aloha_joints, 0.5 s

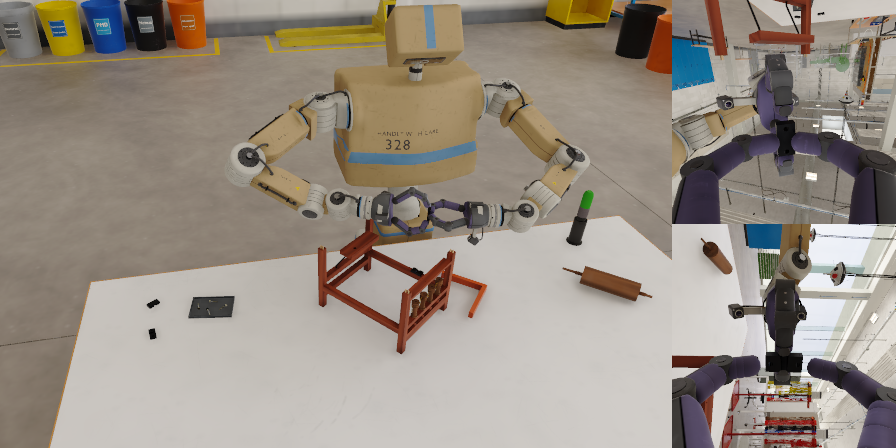R joints 79 56 -118 126 30 1 63, 395 -67 269, 42 91 3, -1 -3 100, 39, tips 0 -28 130, 0 27 130. L joints 69 23 -78 82 -21 44 -30, 391 -71 269, -25 -97 0, 97 -25 0, 9, tips 0 14 130, 0 -12 130. Torso joints 458. Base. Camera 1446 -535 1006, -81 17 -56, 21 98 1
[1.204, 0.400, -1.366, 1.425, -0.371, 0.767, -0.529, 0.07, 0.000, 0.014, 0.130, 0.000, -0.012, 0.130, 1.384, 0.980, -2.053, 2.206, 0.519, 0.012, 1.095, 0.31, 0.000, -0.028, 0.130, 0.000, 0.027, 0.130, 0.458, 0.000, 0.000, 0.000]

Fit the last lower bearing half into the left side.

[1.204, 0.401, -1.366, 1.426, -0.371, 0.767, -0.528, 0.00, 0.000, 0.004, 0.123, 0.000, 0.001, 0.123, 1.385, 0.978, -2.051, 2.207, 0.518, 0.008, 1.096, 0.17, 0.000, -0.021, 0.130, 0.000, 0.016, 0.130, 0.458, 0.000, 0.000, 0.000]
